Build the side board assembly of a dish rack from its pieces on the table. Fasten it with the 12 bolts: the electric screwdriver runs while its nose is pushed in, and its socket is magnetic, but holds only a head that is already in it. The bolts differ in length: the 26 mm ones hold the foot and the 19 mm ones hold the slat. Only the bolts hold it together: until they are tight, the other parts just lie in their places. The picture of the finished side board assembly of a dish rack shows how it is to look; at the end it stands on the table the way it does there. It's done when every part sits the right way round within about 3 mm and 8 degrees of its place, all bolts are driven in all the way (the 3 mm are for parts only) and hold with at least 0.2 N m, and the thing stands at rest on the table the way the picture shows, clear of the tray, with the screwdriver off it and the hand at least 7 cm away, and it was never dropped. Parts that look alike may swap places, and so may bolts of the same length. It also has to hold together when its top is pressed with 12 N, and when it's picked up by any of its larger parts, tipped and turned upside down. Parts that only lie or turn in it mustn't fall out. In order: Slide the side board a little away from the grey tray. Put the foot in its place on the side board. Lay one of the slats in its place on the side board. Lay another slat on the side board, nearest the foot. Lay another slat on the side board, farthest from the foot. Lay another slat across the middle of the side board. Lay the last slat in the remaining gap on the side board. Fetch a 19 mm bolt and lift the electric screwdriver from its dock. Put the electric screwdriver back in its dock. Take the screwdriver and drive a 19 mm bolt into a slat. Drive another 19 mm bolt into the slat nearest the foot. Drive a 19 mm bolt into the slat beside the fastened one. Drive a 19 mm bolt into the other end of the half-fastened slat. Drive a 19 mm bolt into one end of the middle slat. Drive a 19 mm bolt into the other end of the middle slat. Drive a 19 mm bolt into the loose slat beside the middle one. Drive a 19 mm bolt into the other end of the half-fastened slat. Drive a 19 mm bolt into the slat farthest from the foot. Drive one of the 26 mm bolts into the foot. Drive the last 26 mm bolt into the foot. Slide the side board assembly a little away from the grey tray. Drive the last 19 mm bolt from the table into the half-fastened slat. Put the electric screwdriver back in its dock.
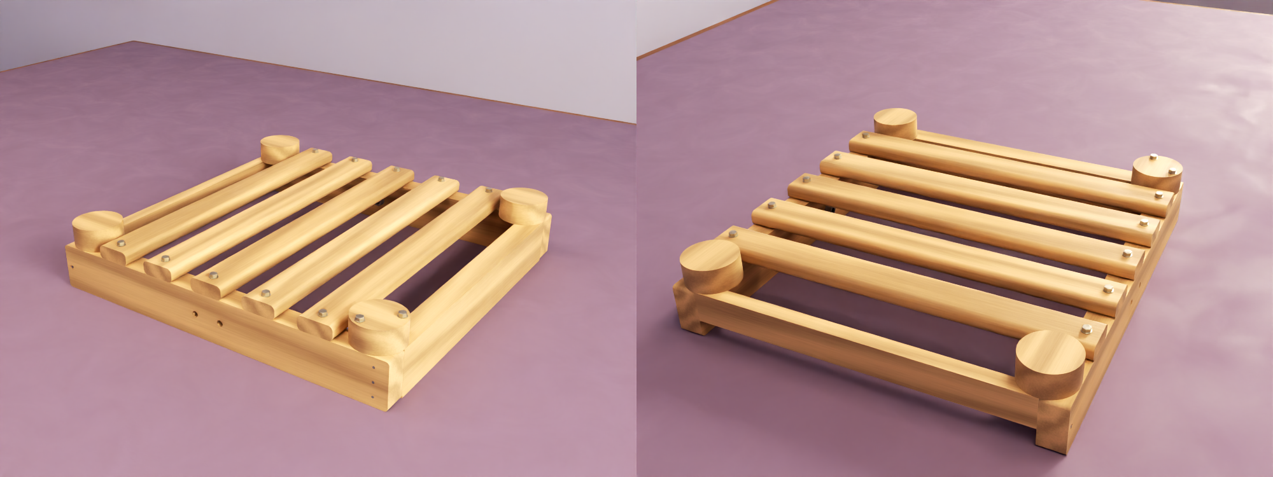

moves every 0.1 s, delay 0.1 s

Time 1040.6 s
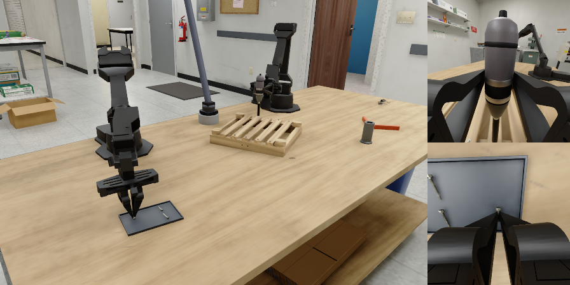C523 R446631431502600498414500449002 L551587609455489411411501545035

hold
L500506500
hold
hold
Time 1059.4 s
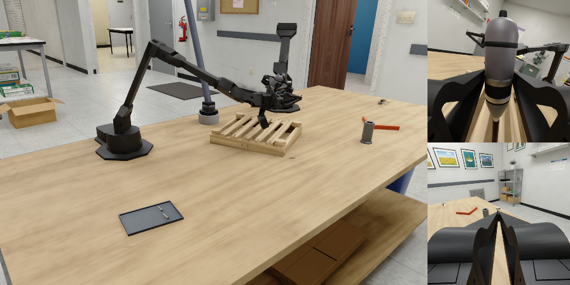C523 R580580538599508507507499400002 L567581594469493405411466531035

R511493511 L530447442492484489500
L530445441492484490500
L528445440494485490500
L525445440494487490500
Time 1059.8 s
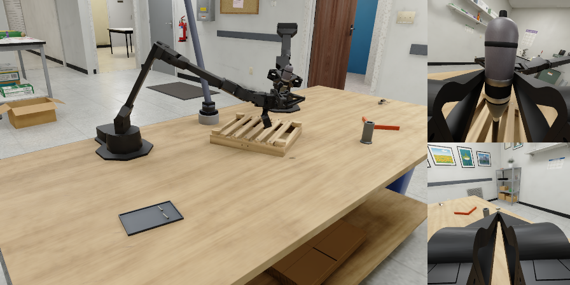C523 R582581540599509505505500400002 L575568577484491402404479518035

L522444441495488491500
L520442442495490491500
L518441444495491492500
L515441445496493492500
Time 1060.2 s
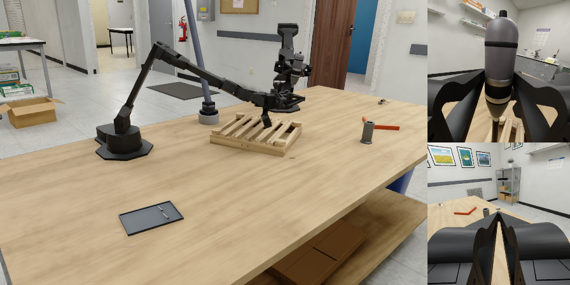C523 R582581540600509505505500400002 L581554559494490401401491507035

R502489501 L512442446496494493500
L508447450496496493500
L504456458496497495500
L502468469496498496500
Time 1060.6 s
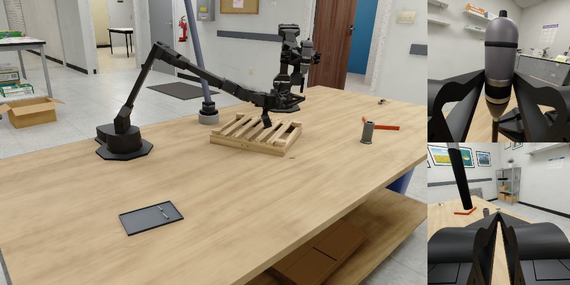C523 R582581540599509505505500400002 L583542543498490401400499502035

L501482482
L501492491
L501494497496499500500
L502491500
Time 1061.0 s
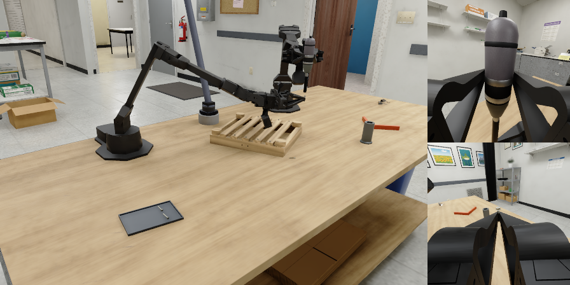C523 R582581540599509505505500400002 L583543537498490400400501502035

hold
L501488502
L501489502497499500500
hold
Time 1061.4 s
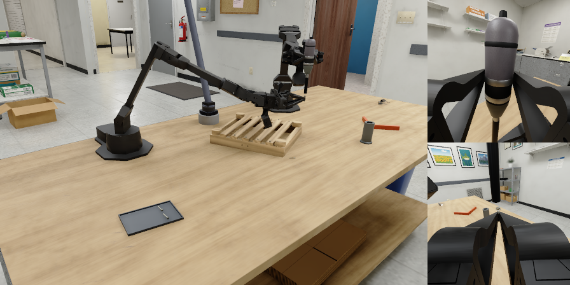C523 R582581540599509505505500400002 L584543537499489401400501501035

hold
hold
L499487503
hold
hold
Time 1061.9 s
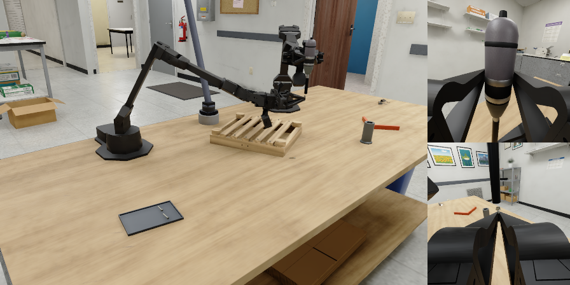C523 R582581540600509505505500400002 L584543537500490401400501500035

hold
hold
hold
hold
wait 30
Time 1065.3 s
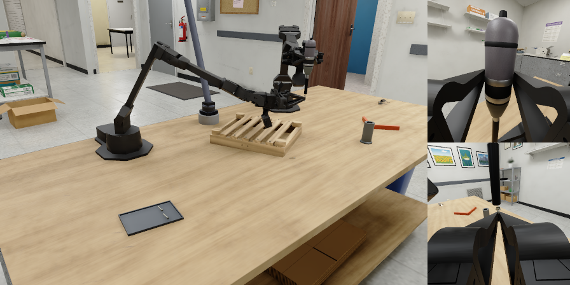C523 R583581540600509505505500400002 L584543537499490401400501500035

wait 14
L500485503
hold
hold
hold
hold
hold
hold
hold
R500487501 L500486502497500501500
R500484501500500497500 L501489501497500502500
R499482501500500496500 L501492500498499503500
L501495499
L501494499498499500500
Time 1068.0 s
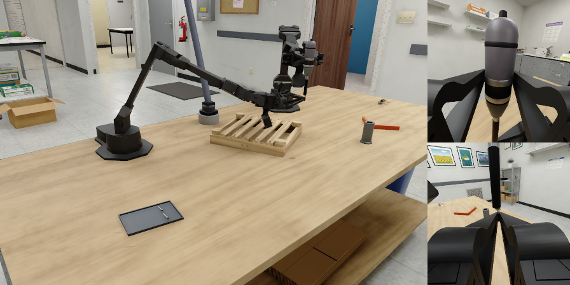C523 R583581540600509505505500400002 L584544537500491400400499500035

L500493499497500498500
hold
L500493499498500502500
L501490501
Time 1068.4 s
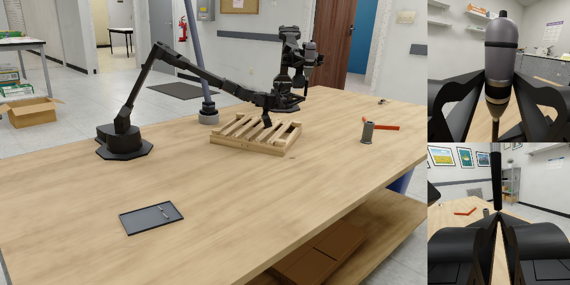C523 R583581540600509505505500400002 L584545536500490400400500500035

L501490501497499500500
hold
L500490501497500502500
R498475502499499495500
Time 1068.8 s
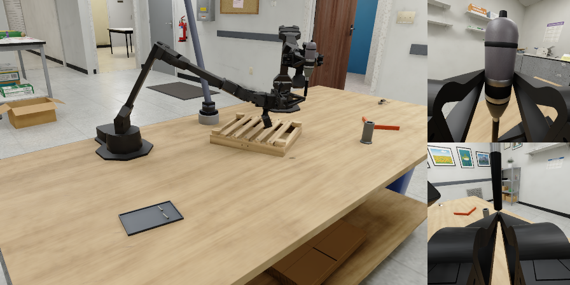C523 R583581540600509505505500400002 L584545536501490400400500500035

R497464502499499493500 L501491501498500501500
R496458503499499492500 L500492500
L500492501498500500500
R496457503
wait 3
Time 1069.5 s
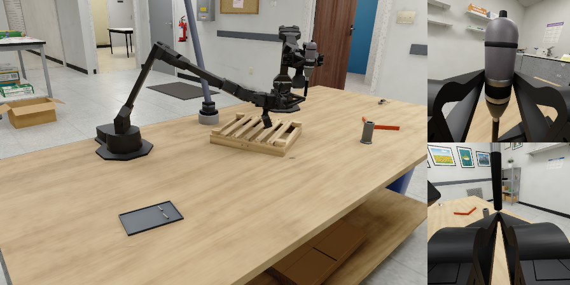C523 R583581540600509505505500400002 L584545536500490401400499500035

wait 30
R496458503500500492514
R496458503500500492510
hold
hold
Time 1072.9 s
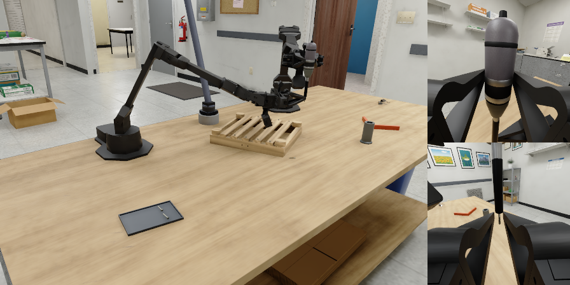C523 R582580540600508505505500400012 L584546536500490400400499500035

R496461502499499493496
R494459501499499492500 L501487502497500500500
R490457502499499492504 L501484503496500500500
R481455500 L501474507494500500500
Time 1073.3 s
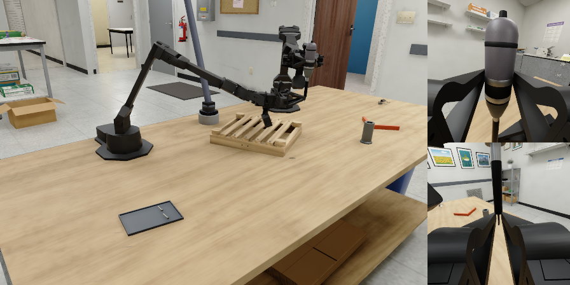C523 R582580540600508505505500400008 L584546536500490400400499500035

R471454498 L501463513492499500500
R461454493500498491500 L500458523491500499500
R455455486500497491500 L500456534490500499500
R453462478501494493500 L495459547489501500500
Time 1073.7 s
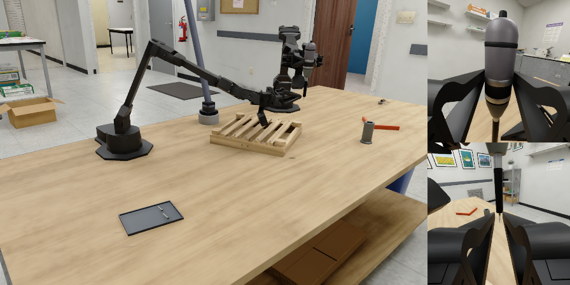C523 R575577540600506506506500400011 L583546537500490400400500500035

R454468472502491495504 L490469557489503500500
R455472467502489498500 L483483564490504500500
R455478463501488502500 L478494568491506500500
R455486461501489507500 L473499570492508500500
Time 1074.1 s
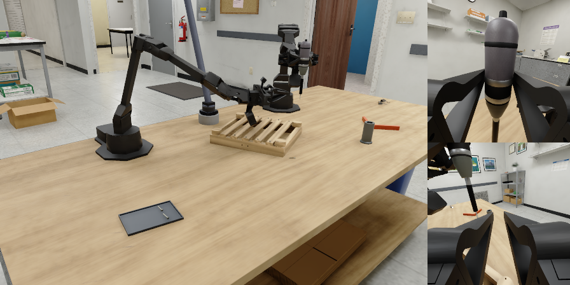C523 R563574531599506515515505401015 L580547551498487401400500502035

R455494458501490511500 L471500570493510500500
R453500456501491515500 L469501569493511500500
R451504453500493518503 L468503568493512501500
R450507451500496520500 L466504566493513501500
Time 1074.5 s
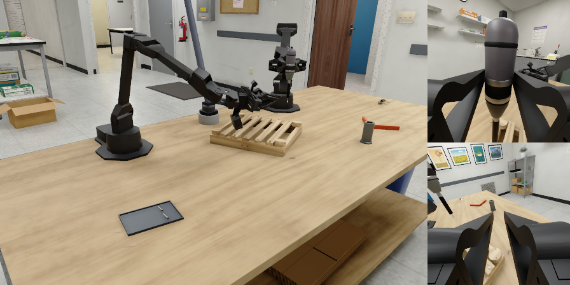C523 R550578517594520526524513404016 L572555570488486402401501512035

R451510450500499521495 L464504564493515502500
R453515450500501522500 L461504563494516502500
R456520450500503523500 L459504563494517502500
R456522449500505524500 L459505562495518502500
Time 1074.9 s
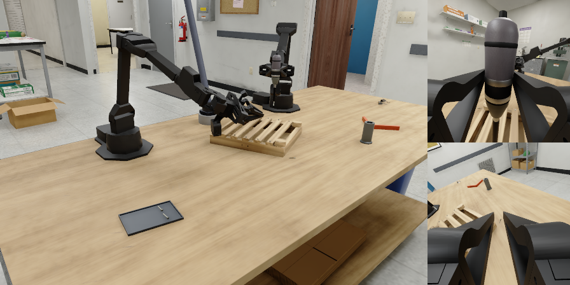C523 R535588502585544529520524405013 L560563587474485405404501526035

R455525447501507525500 L460505561495519503500
R454528445501509526500 L462506559496520503500
R452530445501511526500 L465506557496519503500
R451530447501512526500 L471511548497516503500
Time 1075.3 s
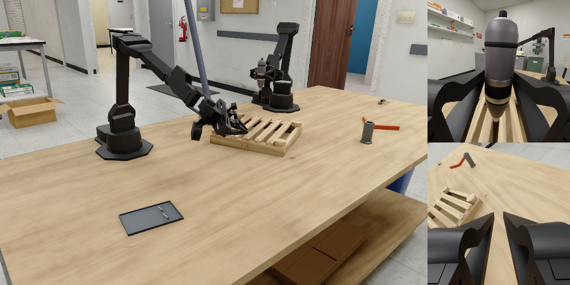C523 R521597487572565524504530405013 L548570604456485412411501545035

R450530449501513525500 L478518537498512502500
R449529449501514525500 L486519524499508502500
R447527449500514524500 L492521513
R447524451500515524500 L496516506
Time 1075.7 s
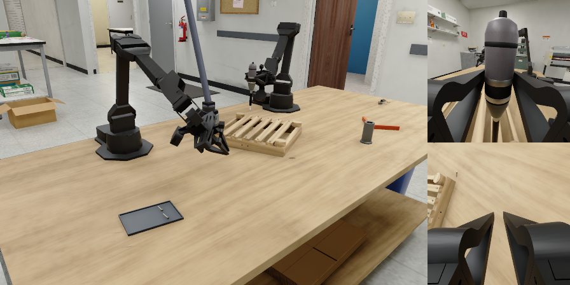C523 R505608472553583517482531407013 L541577615445484418417501555035

R446521452499516524500 L497509503
R444519452499518524500 L498504502
R442517452498518524500
R441514452497519524500
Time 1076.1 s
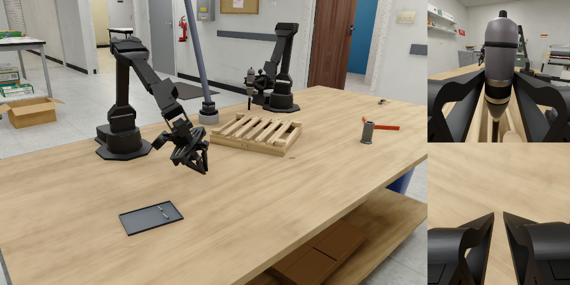C523 R488616458532594511458524413013 L540581615445485418417501556035

R440512453496519523500
R444510457495518521500
R451509462495515518500
R464511472496511513500
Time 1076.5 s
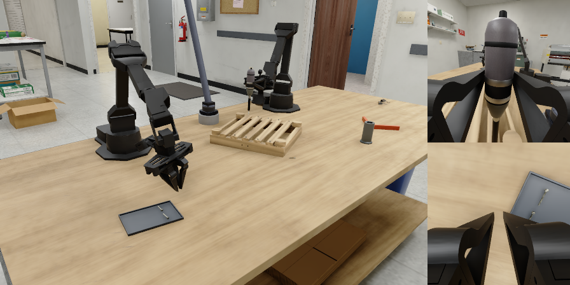C523 R470622446509600504436509423013 L540581615445485418417501556035

R477514481497507509500
R488513489
R496508493
R499503495
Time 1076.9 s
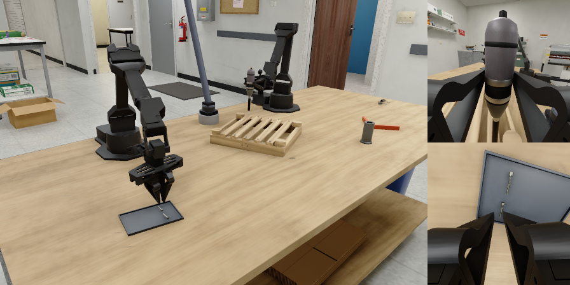C523 R462627441499600503430501428013 L540581615445485418417501556035

hold
hold
hold
hold
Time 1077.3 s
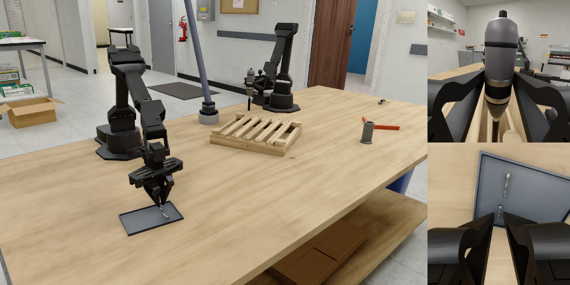C523 R462628440499600502430500428013 L540581615445485418417501556035

hold
hold
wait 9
R500498498
hold
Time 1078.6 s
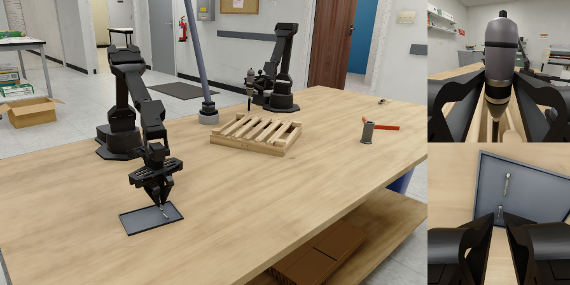C523 R462628441499600502430500428013 L540581615445485418417501556035

hold
hold
R500497498
hold
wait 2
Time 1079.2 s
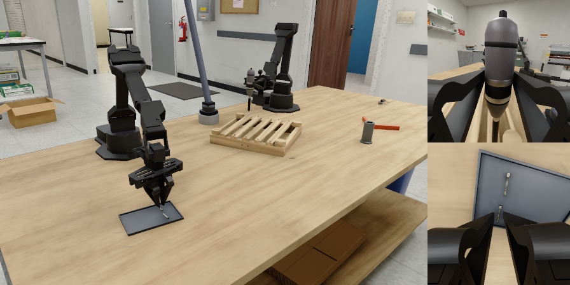C523 R462628441499600502430500428013 L540581615445485418417501556035

hold
hold
hold
hold
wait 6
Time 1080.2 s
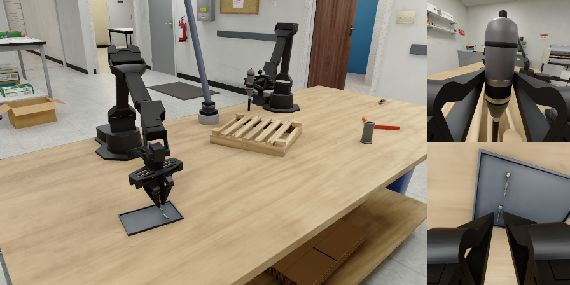C523 R462628441499600502430500428013 L540581615445485418417501556035

hold
hold
hold
hold
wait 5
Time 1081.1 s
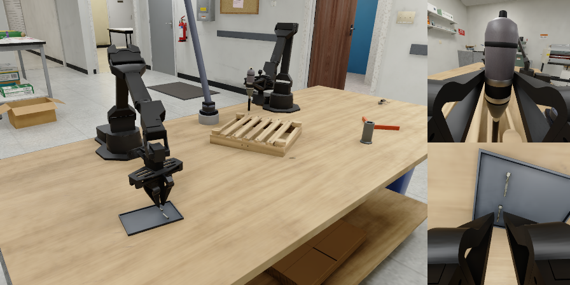C523 R462628441499600502430500428013 L540581615445485418417501556035

hold
hold
hold
hold
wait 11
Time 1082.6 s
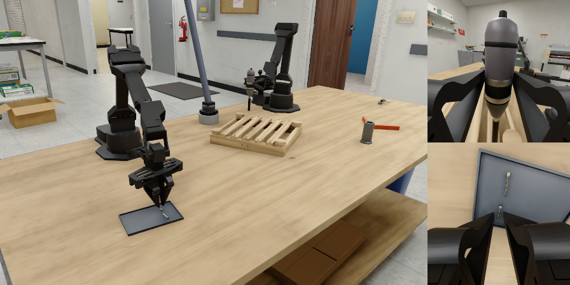C523 R462629441499600502430500428013 L540581615445485418417501556035

hold
hold
R500500497 L499496500
R501503497499501500500 L499498500499500501500
R501505498500501500500 L499501500500500500500
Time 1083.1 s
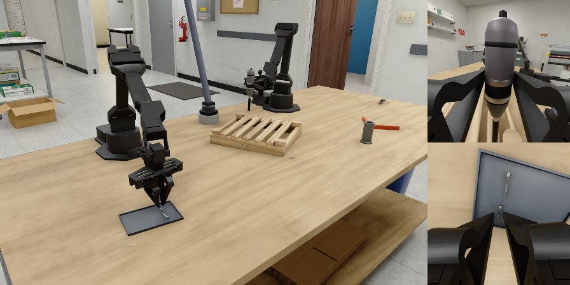C523 R462629441499600502430500428013 L540582615445485418417501556035

R501505498 L498504499501501499500
R501503498
R502502497 L499502500
hold
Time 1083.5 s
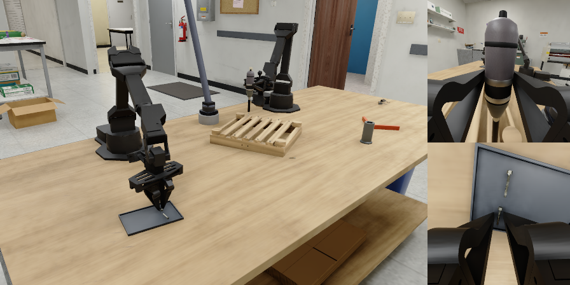C523 R462631441498600503430501429013 L540583615444487418418501557035

hold
R501500498499500500487
hold
hold
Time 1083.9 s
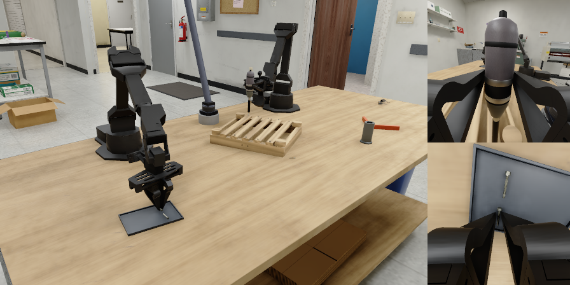C523 R462631440498600502430500429002 L540583615444487418418501557035

R502500499
hold
hold
hold
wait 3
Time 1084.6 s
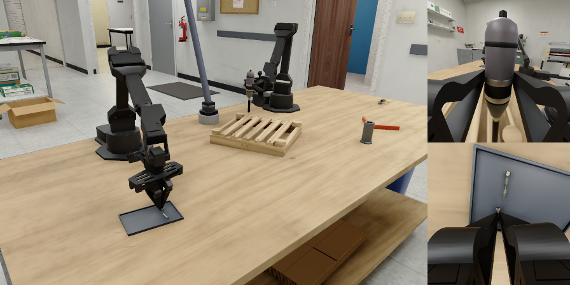C523 R462631440498600502430500429002 L540584615444487418418501557035

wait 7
L500497499
hold
hold
hold
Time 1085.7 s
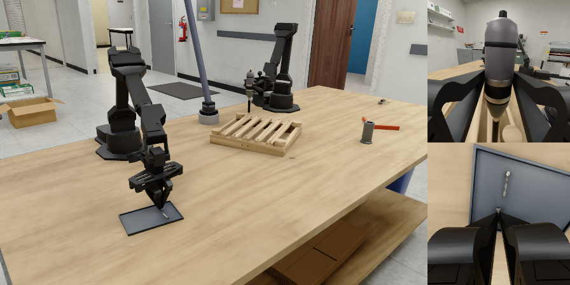C523 R462631440498600502430500429002 L540584615444488418418501557035

hold
hold
hold
hold
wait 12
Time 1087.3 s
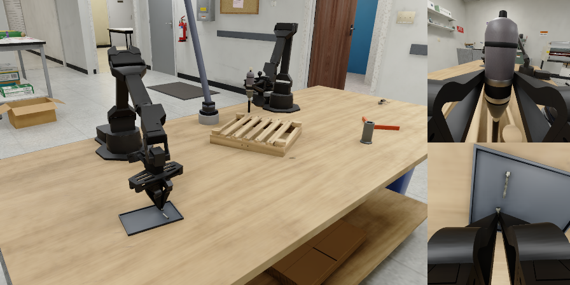C523 R462631440498600502430500429002 L540584615444488418418501557035

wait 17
L499498499
L499501499
L499503499
L499503499499500501500
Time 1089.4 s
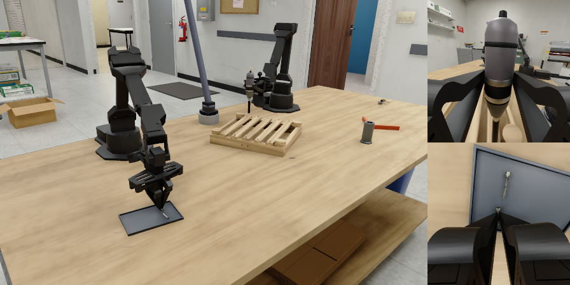C523 R462631440498600502430500429002 L540585615444488418418501557035

L499502499499500500500
hold
L499499500499500501500
hold
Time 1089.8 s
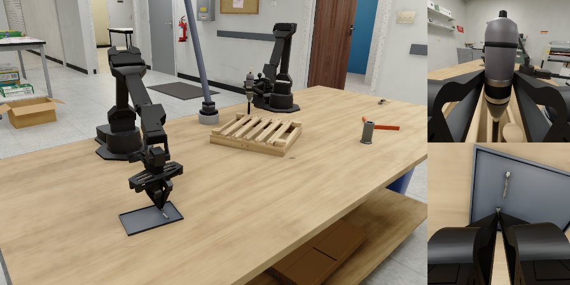C523 R462631440498600502430500429002 L540586615444488418418501557035

L500500500500500501500
L500500500500500500500
L500501500
hold
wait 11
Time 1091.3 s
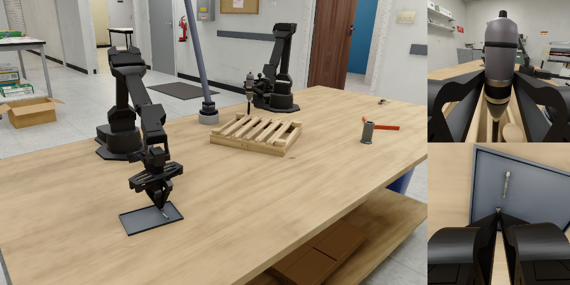C523 R462631440498600502430500429002 L540586615444487418418501557035

hold
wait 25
R502494498499500499500 L500501499500500499500
R504479495496500498500 L500504499
R506466494495500497500 L500506499501500499500
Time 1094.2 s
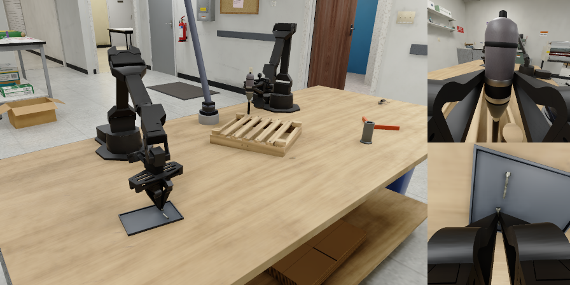C523 R462631440498600502430500429002 L540586615444487418418501557035

R510457496494498496500
R518451500494496493500 L501505499
R529453508495491488500 L501505500501500499500
R542459517496487484500 L501506500502500498500
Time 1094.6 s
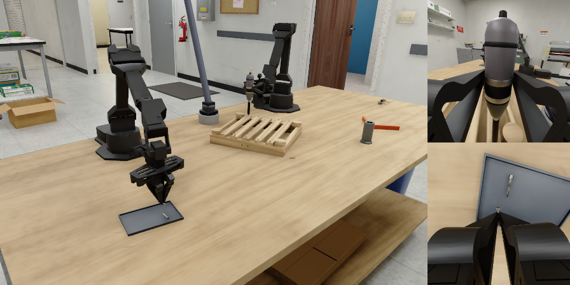C523 R465625442502600502432502426002 L540586615444488418418501557035

R554463526497484480500
R562467534498482478500 L501507500
R565467539498481476500
R566466542497481475500 L501507500
